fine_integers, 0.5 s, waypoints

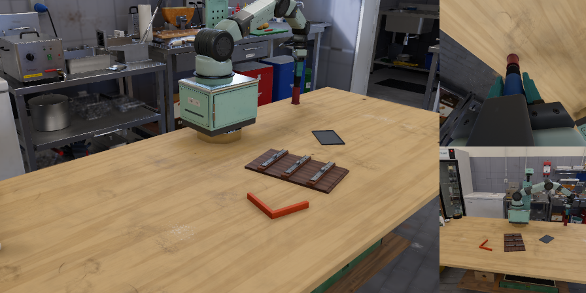R -83 602 162, 1 0 -100, 81 -59 0, 42. Camera 1220 -1065 647, -69 60 -40, 66 75 0
-8302,60216,16183,28029,14177,113,4191

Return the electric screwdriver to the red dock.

-8254,60150,16064,28057,14194,114,5620
